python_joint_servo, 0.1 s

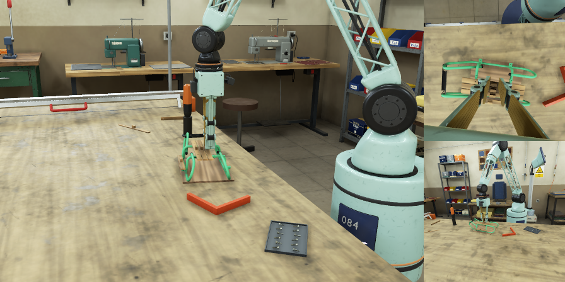R joints 64 25 130 0 26 149, 272 -494 105, -1 1 -100, 55 83 1, 27. Torso joints 9. Base. Camera 1216 564 547, -64 -71 -30, -74 67 1
arm.servo_j([1.122, 0.434, 2.262, 0.000, 0.451, 2.606])
arm.gripper.move(0.027)
torso.move(0.009)
base.move(0.000, 0.000, 0.000)

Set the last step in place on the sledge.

arm.servo_j([1.124, 0.392, 2.245, 0.000, 0.510, 2.604])
